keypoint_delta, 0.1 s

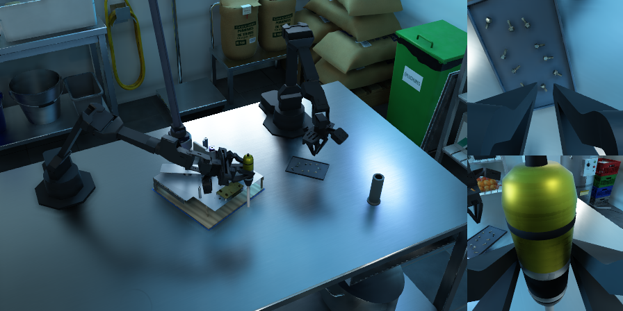R 37 1101 1293, 94 33 11, 12 -1 -99, 34. L 289 1234 1549, 0 100 0, 66 0 75, 14. Camera 1308, -1 63 78, 100 1 0

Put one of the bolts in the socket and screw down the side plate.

R500500500501500495499501505 L512519493496501508505501491
